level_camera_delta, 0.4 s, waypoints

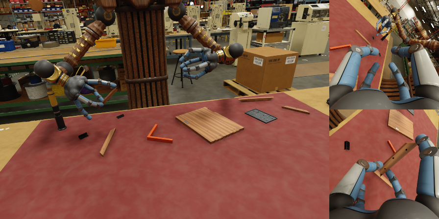R -343 399 921, 73 67 13, 9 10 -99, 18, tips 0 -18 178, 116 0 177, 0 20 178, -116 0 177. L 89 277 1038, -96 23 -15, -23 -97 -1, 56, tips 0 41 179, 35 0 178, 0 -35 178, -35 0 178. Base. Camera 589, -2 44 90, 100 5 0

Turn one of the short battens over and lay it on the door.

R584471538524513476485t500506497i501500499m500491495r500500500 L431495486496499524467t500489497i489500495m500511495r511500495 B500500500
